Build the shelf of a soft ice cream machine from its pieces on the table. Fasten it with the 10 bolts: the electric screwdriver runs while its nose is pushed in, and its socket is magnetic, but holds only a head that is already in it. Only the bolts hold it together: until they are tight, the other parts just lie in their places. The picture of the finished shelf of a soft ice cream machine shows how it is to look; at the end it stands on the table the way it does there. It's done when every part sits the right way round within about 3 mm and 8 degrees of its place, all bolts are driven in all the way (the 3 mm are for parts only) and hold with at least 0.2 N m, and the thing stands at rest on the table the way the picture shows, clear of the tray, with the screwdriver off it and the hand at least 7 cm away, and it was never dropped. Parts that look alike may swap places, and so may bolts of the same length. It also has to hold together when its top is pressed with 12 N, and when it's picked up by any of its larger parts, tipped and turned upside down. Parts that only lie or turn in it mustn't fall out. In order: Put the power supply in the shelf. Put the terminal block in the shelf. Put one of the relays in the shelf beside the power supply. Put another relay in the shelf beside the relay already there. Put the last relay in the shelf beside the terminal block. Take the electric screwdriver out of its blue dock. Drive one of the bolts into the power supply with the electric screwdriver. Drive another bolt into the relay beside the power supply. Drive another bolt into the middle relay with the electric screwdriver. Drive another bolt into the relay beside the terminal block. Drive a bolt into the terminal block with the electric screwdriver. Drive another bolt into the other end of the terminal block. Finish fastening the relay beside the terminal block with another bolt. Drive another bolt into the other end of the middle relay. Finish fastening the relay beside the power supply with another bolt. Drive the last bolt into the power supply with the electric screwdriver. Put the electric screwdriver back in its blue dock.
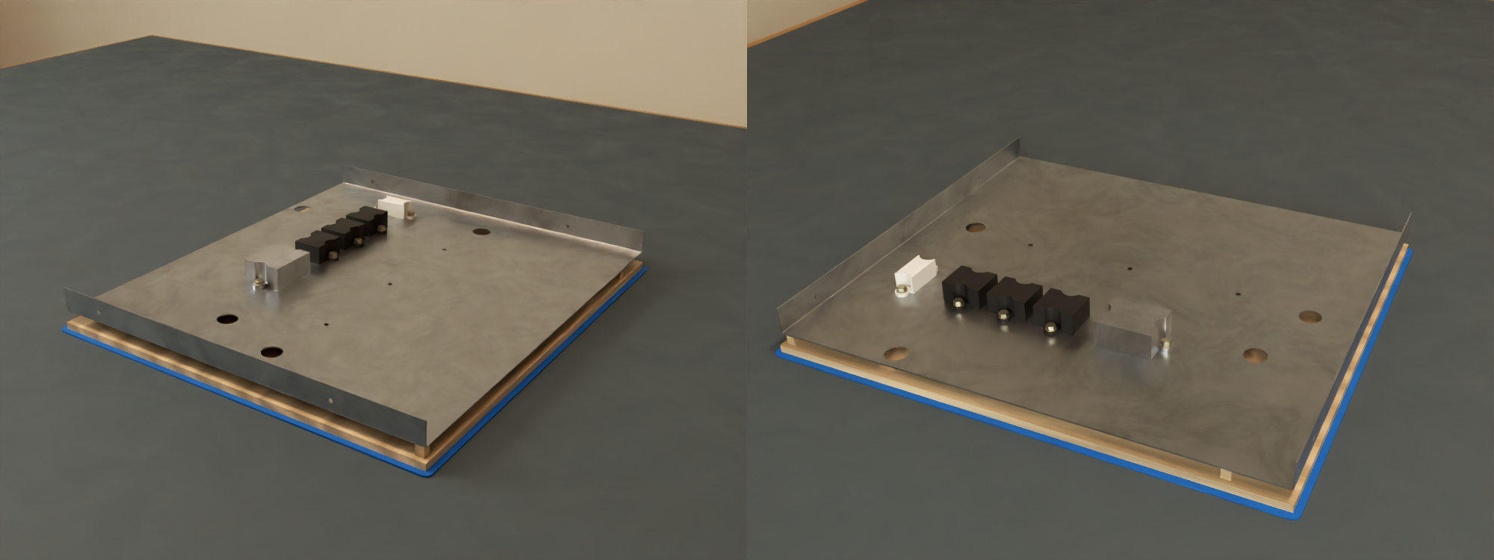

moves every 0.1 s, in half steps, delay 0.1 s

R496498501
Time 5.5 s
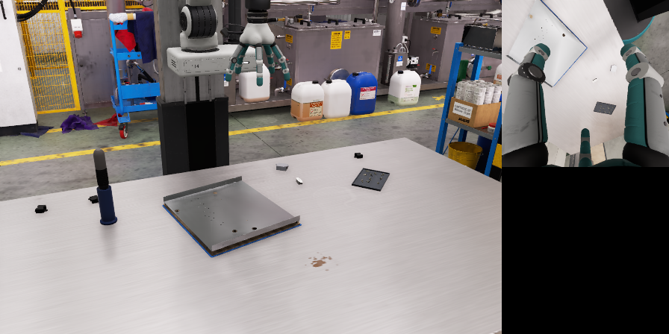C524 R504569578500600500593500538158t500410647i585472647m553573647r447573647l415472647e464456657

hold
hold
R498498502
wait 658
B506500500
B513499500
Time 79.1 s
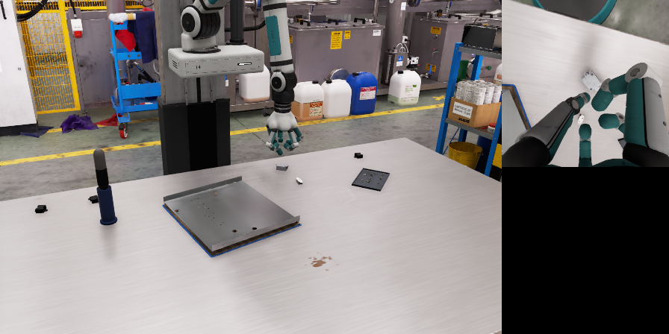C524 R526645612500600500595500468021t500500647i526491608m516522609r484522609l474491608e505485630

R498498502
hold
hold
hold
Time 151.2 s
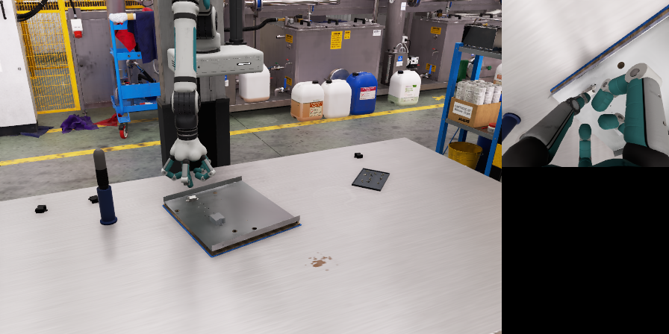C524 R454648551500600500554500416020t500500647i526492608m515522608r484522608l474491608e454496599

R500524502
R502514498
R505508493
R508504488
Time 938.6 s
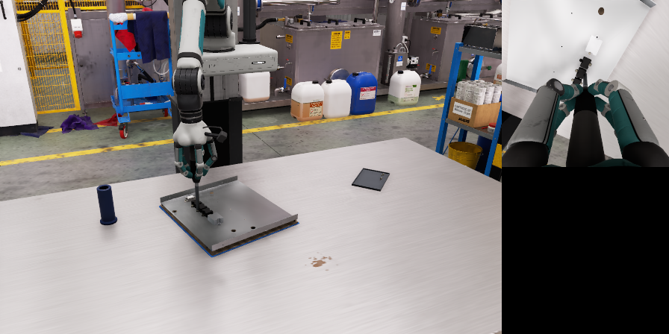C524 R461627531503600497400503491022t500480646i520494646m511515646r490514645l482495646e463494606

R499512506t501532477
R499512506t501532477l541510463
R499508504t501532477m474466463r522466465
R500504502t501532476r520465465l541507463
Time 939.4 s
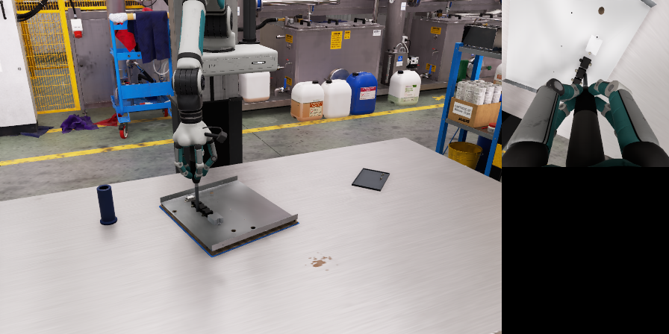C524 R461627531503600498400502491022t500480646i520494646m511515646r490514645l482495646e463494606

R500452502t502532477m475466463
R498460500t502532477
R498478500t502532476
R498490500t502532476
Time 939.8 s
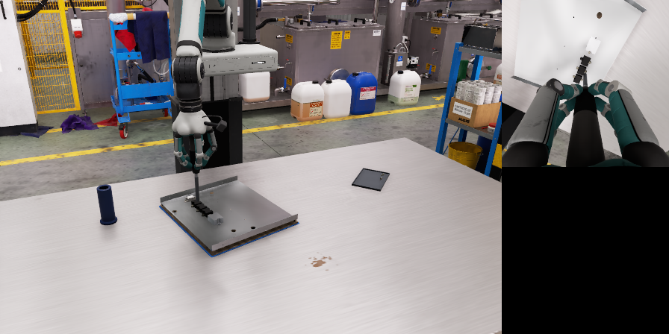C524 R461619531503600498400503491022t500480646i520494646m511515646r490514645l482494646e463490609

Rt502532476
Rt502532476
R500496502t502532476
Rt502532476
Rt502532476
Rt502532476r523467465
Rt502532476
Rt502532477i455513457l541510463
Rt502532477
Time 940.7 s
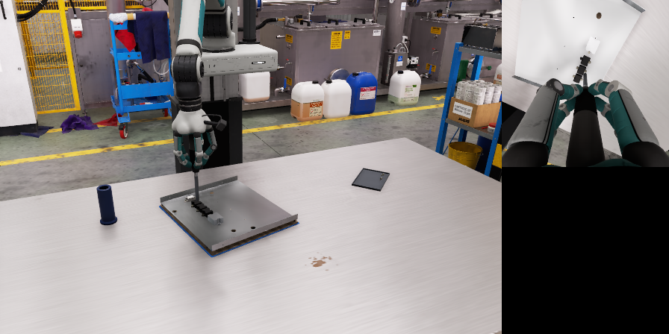C524 R461619531503600498400503491022t500480646i520494646m511515646r490514645l482495646e463489609

Rt502532477
Rt502532476
Rt502532476
Rt502532476
Rt502532476
Rt502532476
Rt502532476
Rt502532477
Rt502532477
Rt502532477
Rt502532477
Rt502532477
Rt502532477i455513457
Rt502532477
Rt502532477r522467466
Rt502532477
Rt502532476
Rt502532476
Rt502532477
Rt502532477
Rt502532477
Rt502532476
Rt502532476
Rt502532477
Rt502532477
Rt502532477
Rt502532477
Rt502532476
Rt502532476
Rt502532476
Rt502532476i455513456
Rt502532476
Rt502532476
Rt502532476
Rt502532476
Rt502532476
Rt502532476
Rt502532476
Rt502532476
Rt502532476
Rt502532476
Rt502532476
Rt502532476
Rt502532476
Rt502532476
Rt502532476
Rt502532476
Rt502532476
Rt502532476
Rt502532476
Rt502532476
Rt502533476
Rt502533476
Rt502532476m474467463
Rt502532476
Rt502532476
Rt502532476i455512456
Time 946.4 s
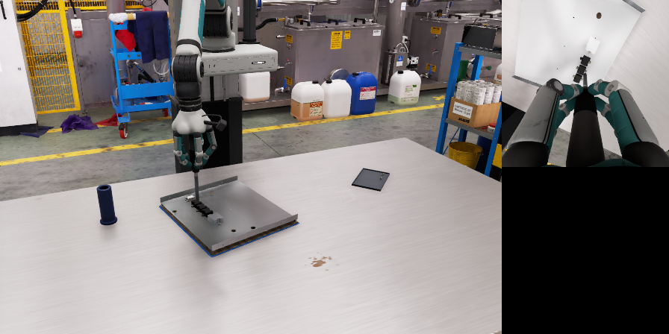C524 R461619531503600498400503491022t500480646i520493646m510515646r490514645l482494646e463489609

Rt502532477l541511463
Rt502533477
Rt502533477
Rt502533476
Rt502533476
Rt502533476
Rt502533476
Rt502533476i455513456
Rt502533476r522467467
Rt502533476
Rt502533476
Rt502533476
Rt502533476
Rt502533476m475466464
Rt502533476
Rt502533476
Rt502533476
Rt502533476
Rt502533476l541510463
Rt502533476
Rt502533476
Rt502533476
Rt502533476
Rt502533476
Rt502533476
Rt502533476
Rt502533476
Rt502533476
Rt502533476
Rt502533476
Rt502533476
Rt502533476
Rt502533476
Rt502533476
Rt502533476
Rt502533476i455513455
Rt502533476
Rt502533476
Rt502533476
Rt502533476
Rt502533476
Rt502533476
Rt502533476r521467467
Rt502533476
Rt502533476
Rt502533476
Rt502533476
Rt502533476
Rt502533476
Rt502533476
Rt502533476
Rt502533476
Rt502533476
Rt502533476m476466464
Rt502533476
Rt502533476
Rt502533476
Rt502533476
Rt502533476
Rt502533476
Rt502533476
Rt502533476
Rt502533476
Rt502533476
Rt502533476
Rt502533476r522467467
Rt502533476
Rt502533476
Rt502533476
Rt502533476
Rt502533476
Rt502533476
Rt502533476
Rt502533476
Rt502533476
Rt502533476
Rt502533476
Rt502533476
Rt502533476
Rt502533476
Rt502533476
Rt502533475
Rt502533475
Rt502533476
Rt502533476
Rt502533475
Rt503533475
Rt503533475
Rt503533475
Rt503533475
Rt503533475
Rt503533475
Rt503533475
Rt503533475
Rt503533475
Rt503533475
Rt503533475
Rt503533475
Rt503533475
R507492507t503533475
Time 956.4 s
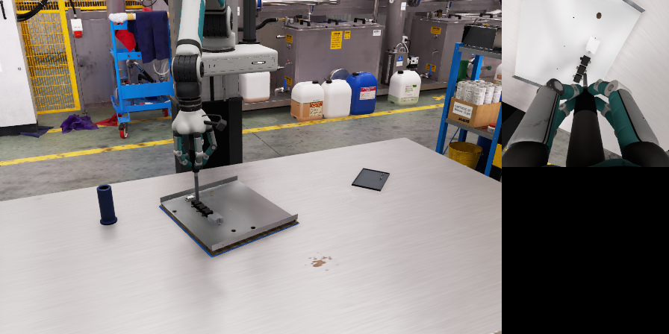C524 R461619531503600498400503491022t500480646i520493646m511515646r490514646l482495646e463489609

R518484511t503533475
R544478519t503533475
R570474526500502500500t503533475
R589474535t503533475
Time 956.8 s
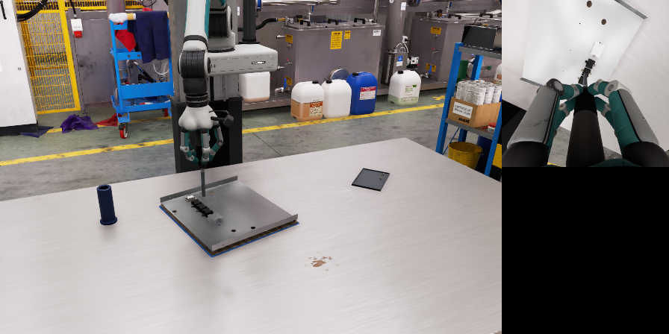C524 R468616534503600498400503491022t500480646i520493646m511515646r490514646l482495646e465487611

R594478540500502500500t503533475
R597486544500502500500t503533475
R597492544500502500500t503533475
R595496544t503533475
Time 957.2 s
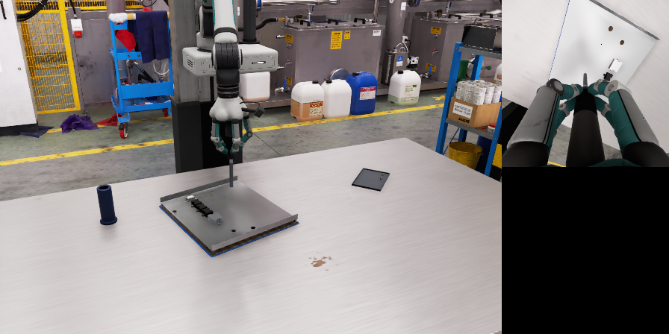C524 R491613543502600497400502493022t500480646i520493646m511515646r490514646l482495646e477480618

R594496546500502498500t503533475
R594496546t503533475
R595496542500502500500t503533475i455514455
R595498542502502500500t503533475
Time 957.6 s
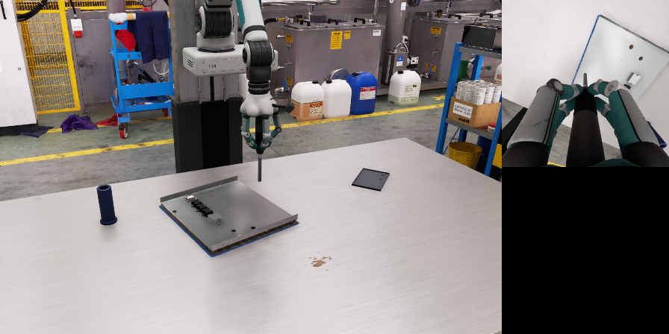C524 R512613552502600497400502495022t500480646i520494646m510515646r490514646l482495646e487478622

R594498540t503533475
R594500540500502498500t503533475i454513454
R593500542t503533475
R591502545500502498500t503533475
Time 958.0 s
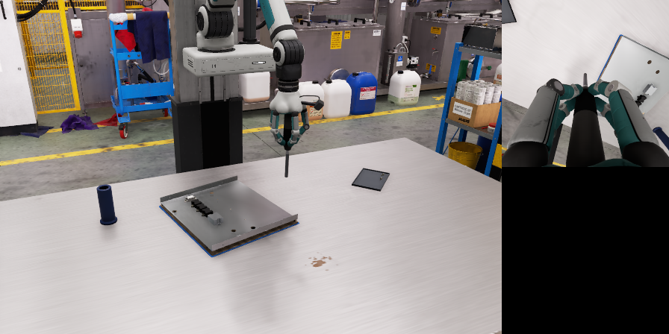C524 R533614561502600497400502496022t500480646i520494646m510515646r490514646l482495646e497479626

R591502543t503533476i455513455r521468468
R594502540500502500500t503533476
R596500540500504500500t503533475i454513454
R597500542t503533475
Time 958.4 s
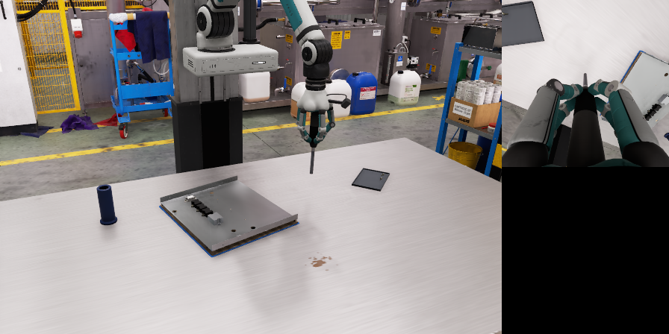C524 R551615568502600497400502497022t500480646i520494646m510515646r490514646l482495646e504480629

R596500540t503533475
R595502542502502498500t503533475
R595500542t503533475
R593502542500502498500t503533475
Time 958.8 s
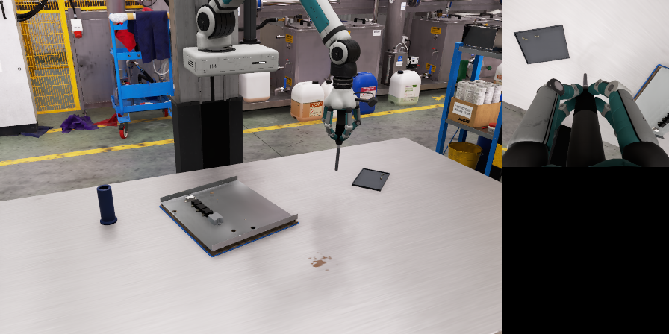C524 R575616578502600498400502499022t500480646i519494646m510516646r490514646l482495646e517486633

R592502541t503533475
R590504539500502498500t503533475
R590506539t503533475r522468468
R590508539500502500500t503533475
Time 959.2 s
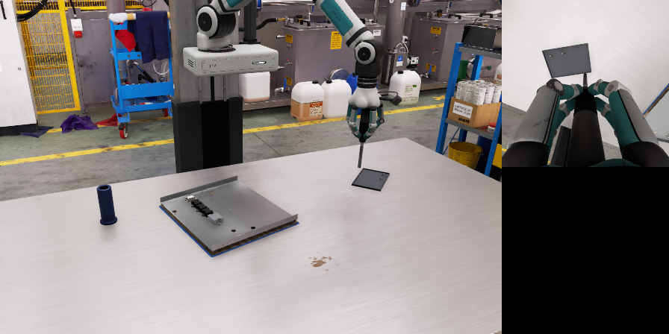C524 R595617586502600497400502501022t500480646i519494646m510516646r490514646l482495646e527494637

R587510535t503533475
R568512527500502498500t503533475
R542510519t503533475
R518504509t503533475
